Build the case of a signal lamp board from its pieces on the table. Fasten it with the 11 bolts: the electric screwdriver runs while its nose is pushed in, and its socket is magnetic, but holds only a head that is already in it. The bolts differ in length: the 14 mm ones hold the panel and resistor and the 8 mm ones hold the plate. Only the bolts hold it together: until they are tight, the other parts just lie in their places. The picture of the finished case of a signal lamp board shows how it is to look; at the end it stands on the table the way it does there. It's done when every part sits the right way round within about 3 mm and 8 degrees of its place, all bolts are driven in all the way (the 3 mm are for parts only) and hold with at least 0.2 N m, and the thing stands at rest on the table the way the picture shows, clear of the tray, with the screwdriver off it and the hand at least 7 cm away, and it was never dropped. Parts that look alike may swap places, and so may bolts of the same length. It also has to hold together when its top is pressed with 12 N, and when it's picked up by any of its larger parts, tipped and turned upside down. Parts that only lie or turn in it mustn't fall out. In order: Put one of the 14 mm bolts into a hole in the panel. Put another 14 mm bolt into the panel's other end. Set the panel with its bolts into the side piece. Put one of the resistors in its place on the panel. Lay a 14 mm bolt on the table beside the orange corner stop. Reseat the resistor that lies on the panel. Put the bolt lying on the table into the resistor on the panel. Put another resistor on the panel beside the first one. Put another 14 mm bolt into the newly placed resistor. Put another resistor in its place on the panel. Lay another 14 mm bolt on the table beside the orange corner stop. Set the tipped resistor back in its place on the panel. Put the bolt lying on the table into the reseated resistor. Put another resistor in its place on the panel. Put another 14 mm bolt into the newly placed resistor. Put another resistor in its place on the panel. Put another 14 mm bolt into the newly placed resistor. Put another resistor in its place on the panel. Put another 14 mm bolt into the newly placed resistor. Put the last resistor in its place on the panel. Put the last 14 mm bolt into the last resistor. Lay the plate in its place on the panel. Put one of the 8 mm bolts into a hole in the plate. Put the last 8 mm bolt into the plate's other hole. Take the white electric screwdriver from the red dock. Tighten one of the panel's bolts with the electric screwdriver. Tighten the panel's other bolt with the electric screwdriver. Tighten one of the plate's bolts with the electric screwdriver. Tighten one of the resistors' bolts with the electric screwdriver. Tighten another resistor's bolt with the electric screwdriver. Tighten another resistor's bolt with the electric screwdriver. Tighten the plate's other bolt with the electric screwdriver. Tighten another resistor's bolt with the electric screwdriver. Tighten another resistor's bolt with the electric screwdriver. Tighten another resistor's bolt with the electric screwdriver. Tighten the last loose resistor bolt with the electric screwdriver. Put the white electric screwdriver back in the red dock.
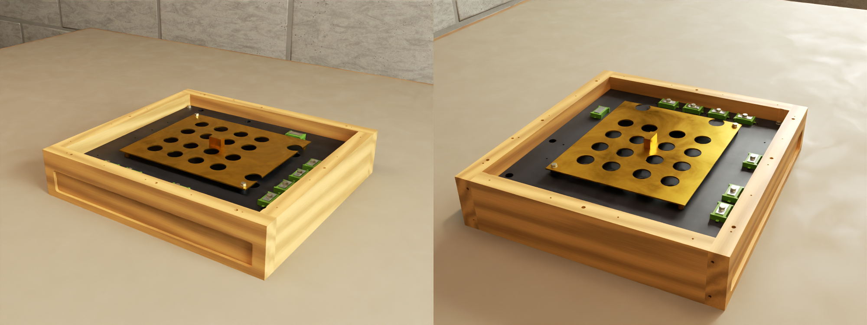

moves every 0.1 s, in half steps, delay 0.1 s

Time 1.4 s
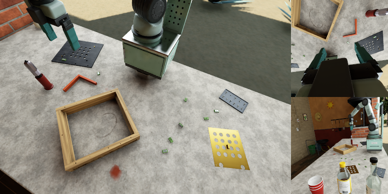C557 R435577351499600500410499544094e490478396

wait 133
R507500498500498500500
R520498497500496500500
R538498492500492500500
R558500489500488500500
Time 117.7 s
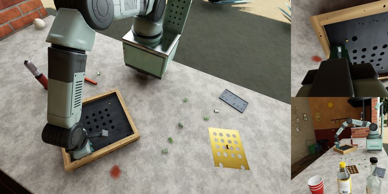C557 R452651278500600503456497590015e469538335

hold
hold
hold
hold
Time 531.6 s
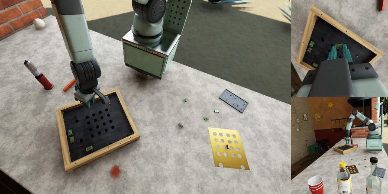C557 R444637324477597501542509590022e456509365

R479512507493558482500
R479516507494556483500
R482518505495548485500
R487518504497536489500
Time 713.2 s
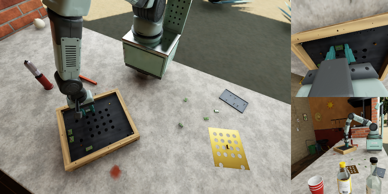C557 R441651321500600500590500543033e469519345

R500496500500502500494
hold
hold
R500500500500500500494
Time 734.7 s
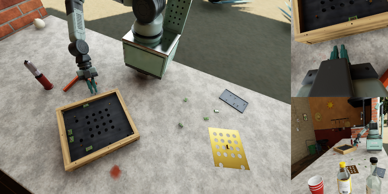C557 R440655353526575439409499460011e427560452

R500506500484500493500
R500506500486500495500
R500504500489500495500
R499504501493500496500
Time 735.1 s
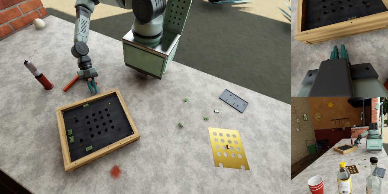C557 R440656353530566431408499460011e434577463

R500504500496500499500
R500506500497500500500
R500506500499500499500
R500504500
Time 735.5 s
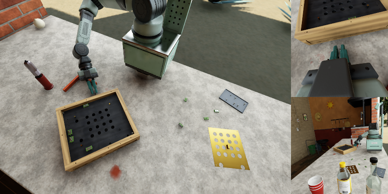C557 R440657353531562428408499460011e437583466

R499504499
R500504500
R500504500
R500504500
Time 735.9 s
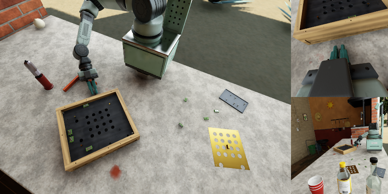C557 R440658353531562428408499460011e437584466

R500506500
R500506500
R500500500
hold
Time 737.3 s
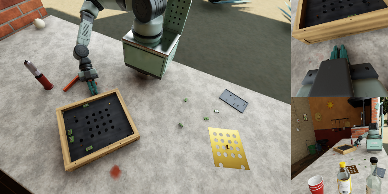C557 R440659353531562428408499460006e437584466

hold
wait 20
R500498500
R500486500
R501470499
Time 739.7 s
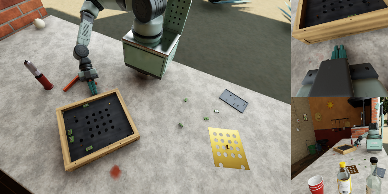C557 R440659353531562428408499460006e437584466

R500452497504500501500
R497438492511500503500
R495430482523498505500
R495432468534496511500
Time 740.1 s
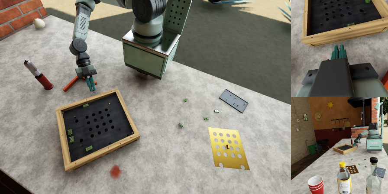C557 R440649352530565431408500460006e433571464

R494448458544494515500
R492462451551494519500e486336319
R491478452553496523500
R492488451551496525500
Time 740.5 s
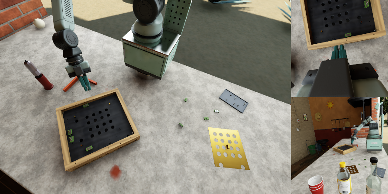C557 R439637344525586456410504457006e426535433

R493498449551498527500
R495508451550498529500
R496520455543498528500
R498526462533498523500e529520384
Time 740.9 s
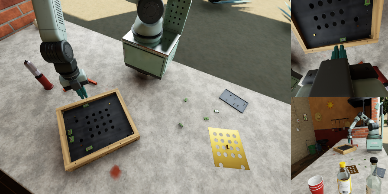C557 R437636333507600493410503457006e434519393

R500526477521498515500
R501522490510498507500
R500514497
R500508500
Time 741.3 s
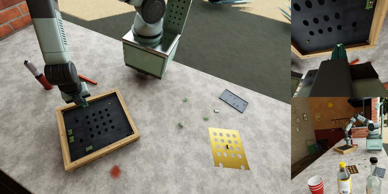C557 R437641327494599510410500456006e438523376

R500504500500500500500
hold
hold
hold
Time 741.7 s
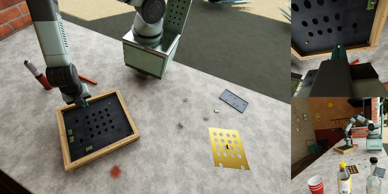C557 R437643327494599511410500455006e438524375

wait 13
R500504503
R500508503
R499510501
R499508501
R500508503
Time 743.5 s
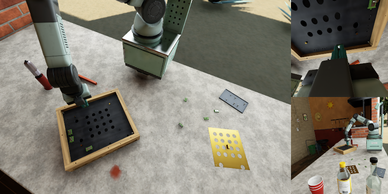C557 R437644327494599511410500455006e437524375

R501508501
R500506500
R500506500
R500506500
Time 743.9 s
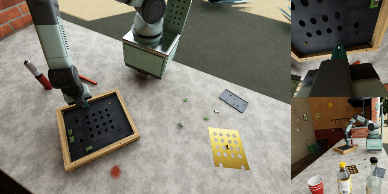C557 R437645328494599511410500456006e437525374

R500504500
R499502501
R499502501
hold
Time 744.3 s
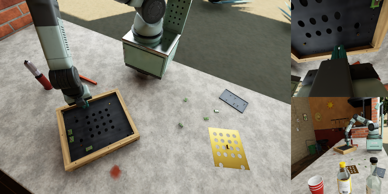C557 R437646328494599511410500455006e437526374

R499502501
R497502503
R497504503504500501500
R500502500510500504500
R501502499516500510500
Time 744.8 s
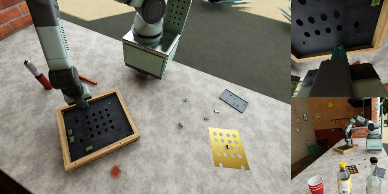C557 R436647328494599512410500455006e437526374

R500502497521500512500
R501502496524500512500
R503504497524502512500
R503504497524500512500
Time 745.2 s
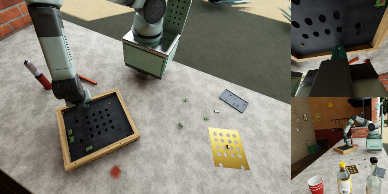C557 R436647328486596526410500455006e441529364

R500502497520500511500
R500502500
R500502500503500500500
R500500500
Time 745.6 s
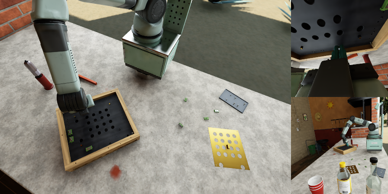C557 R437648327480590539410499456006e445533357

R500500500500500500500
hold
hold
hold
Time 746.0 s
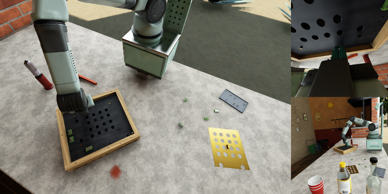C557 R437648327480590539410500456006e445533357

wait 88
R500500500500500500514
R500500500500500500506
hold
R501494499
R503484497e499494507
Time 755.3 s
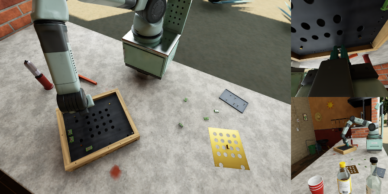C557 R437648327480590539410500456012e445533357

R506470494500498500500
R511458488499496499500
R534458480497488492500
R560464472494474486505
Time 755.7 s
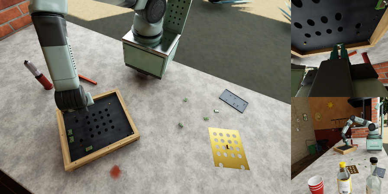C557 R438642326480590538411500454012e446529358

R584474470493462482500
R596482470493458479507e511486500
R600488469493458476500
R601494470494456475503
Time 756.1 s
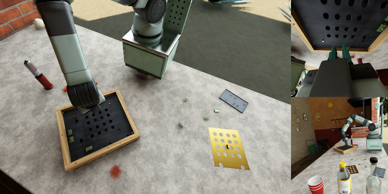C557 R455636320483594529426507434020e450523358

R599498473493456476500
R603500474493456476500
R601502476494456477500e505520480
R601504478495456476505
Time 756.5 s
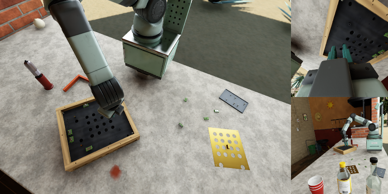C557 R477635313492598520454514412023e452524355

R604506481495456476500
R604506484495456476500
R604508487495458476500e512538467
R604510490495458476503
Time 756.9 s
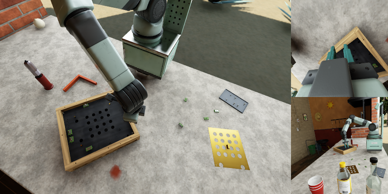C557 R500636309504599516489516402028e455529349

R607512490497456475500
R606514491498458476500
R606520494498458476500e529560458
R599522498497458477500
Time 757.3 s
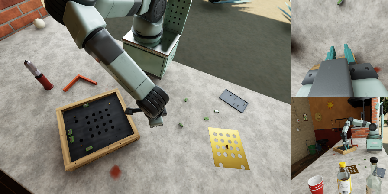C557 R523638307516597517524513404031e459539341

R596528501497458477500
R595534503498460476500e538572464
R582542504500466480500
R562548505500474486500
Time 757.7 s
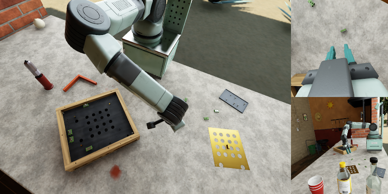C557 R545645307526594522554505416031e467554332

R538542504498484490500
R520532502498492493500
R506518500
R503508500
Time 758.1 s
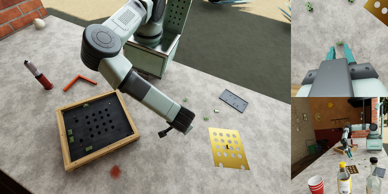C557 R554653308531592526566499425031e473564328

R503504500500500500500
hold
hold
hold
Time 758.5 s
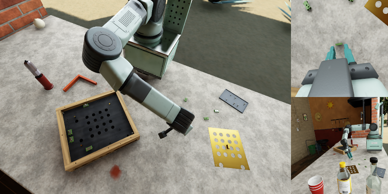C557 R555655308531592526566499425031e473565328

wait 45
R500502500
R500506500
R500508503500500500503
R500510503
R501508501
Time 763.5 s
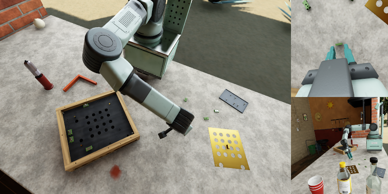C557 R555656308531591526566499425031e473566328

R500508500500498500496e500512500
R500508500500498500495
R500506500
R500504500500500500506
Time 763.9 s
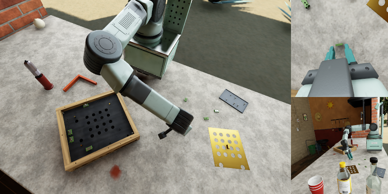C557 R555658308531591526567499425033e473568328

R500504500
R500504500
R500504500
R500506500
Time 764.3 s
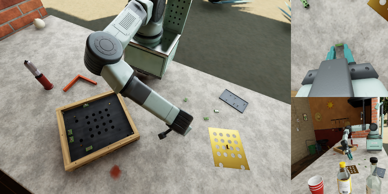C557 R555659308531591526567499426029e474568328

R500506500
R500504500
R500504500
R500504500
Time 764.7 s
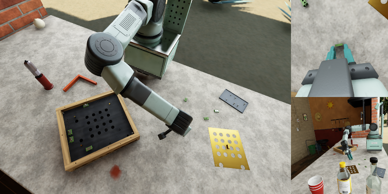C557 R555660308531591526567499425029e474569328

R500504500
R500500500
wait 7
R500500500500500500494
hold
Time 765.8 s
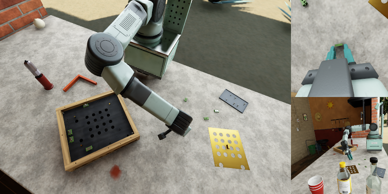C557 R555660308531591526567499425029e474569328

R500500500500500500494
hold
R500500500500500500494
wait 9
R500496500
R501484501500502503500
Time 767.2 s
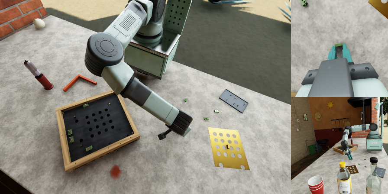C557 R555660308531591526567499426022e474569328

R501480501497504517500
R499482501494506535500
R499486501490510548500
R500492503487512554500
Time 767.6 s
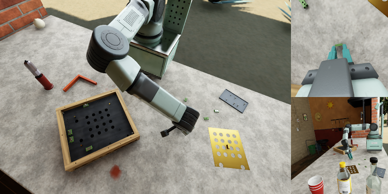C557 R555657308519595524564506423022e480560326

R500494503484514554500e613452487
R499494501481514554500
R499496501480512556500
R501496501477512556500
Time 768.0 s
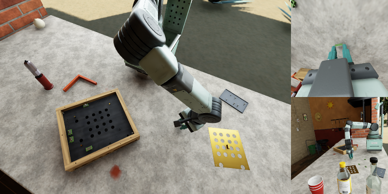C557 R555655309482597512550520416022e504549322

R501496501474512553500
R501496501473510551500e608520515
R503496503471510550500
R503498503471508550500
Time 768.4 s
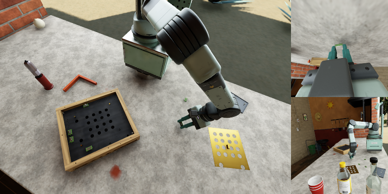C557 R555654309445583499533520408022e530549324

R504498501470506549500
R506500503467506549500
R506504503470504540500
R504510504478500529500
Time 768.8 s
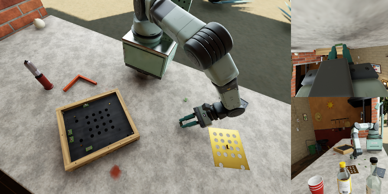C557 R556654310418556486522508403022e552560331

R503512503488500516500
R501508501494500509500
hold
hold
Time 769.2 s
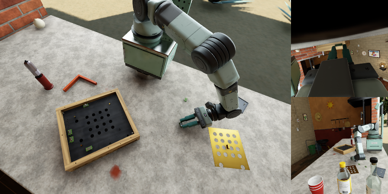C557 R557656310411541481521500402022e560568335

hold
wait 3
R500502500
R500504500
R500506500
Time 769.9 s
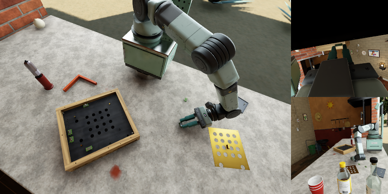C557 R557656310411541481521500402022e560568335

R499506499
R499506499
R500504500
R501504501
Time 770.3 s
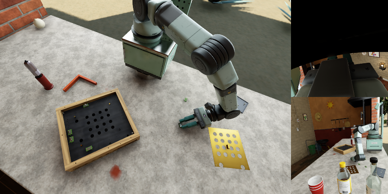C557 R557657310411541481521500402022e560570336

R500504500
R500500500
hold
hold
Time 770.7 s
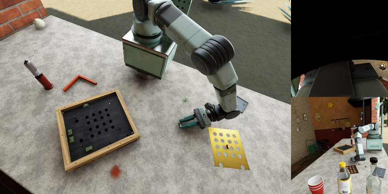C557 R557658310411541481521500402022e560570336

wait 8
R500500500500500500515
R500500500499500501511
hold
hold
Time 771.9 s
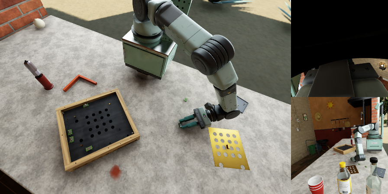C557 R557658310411541481521500402030e560570336

R500494500
R500482500
R500476500503500489500
R499480499507500473500
